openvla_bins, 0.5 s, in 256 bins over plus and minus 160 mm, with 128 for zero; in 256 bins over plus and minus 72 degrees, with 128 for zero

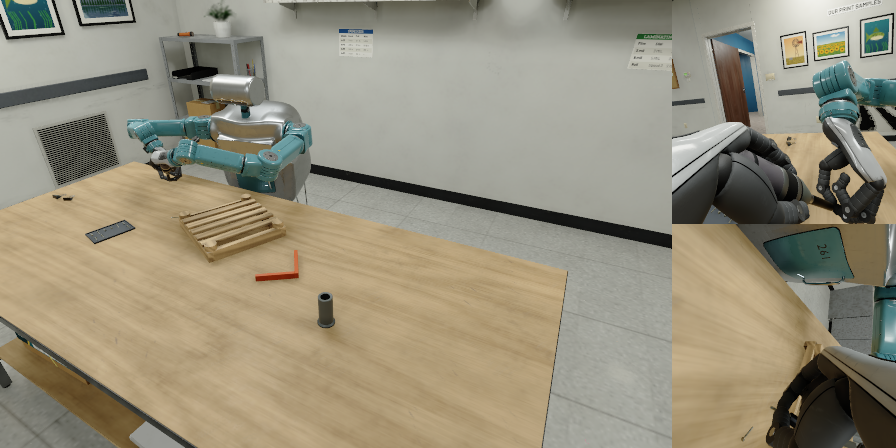R -676 -171 1658, -1 99 -12, 96 4 27, 0, tips 18 39 106, 19 52 108, 7 45 63. L -648 -213 1557, -22 35 91, 97 21 15, 25, tips 16 -26 124, 24 -65 124, 6 -66 123. Base. Camera 761, -2 -87 -49

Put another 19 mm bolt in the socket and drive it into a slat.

128 128 128 128 128 128 1 128 128 128 128 128 128 128 128 128 127 129 129 142 112 83 27 128 128 128 128 128 128 128 128 128 128 128 128
